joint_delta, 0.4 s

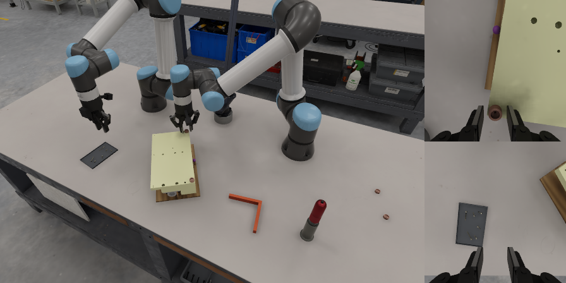R joints -6 -6 118 112 90 -6, 490 -332 202, 1 0 -100, 0 100 0, 34. L joints 52 11 113 123 90 97, 268 -61 122, 0 0 -100, 71 -71 0, 33. Camera 1020 484 911, -63 -35 -69, -46 89 -2

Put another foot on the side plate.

L500497499496500500501
